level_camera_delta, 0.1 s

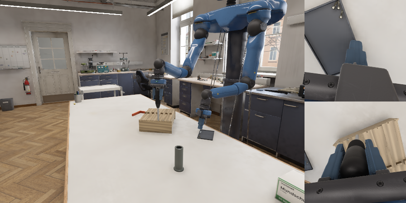R 30 251 1167, -7 98 -18, -91 0 41, 36. L 317 456 1146, -20 97 -16, -61 0 79, 0. Base. Camera 501, 0 23 97, 100 2 0

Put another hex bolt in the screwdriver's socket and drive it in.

R500508500500500500491 L498511501500500500500
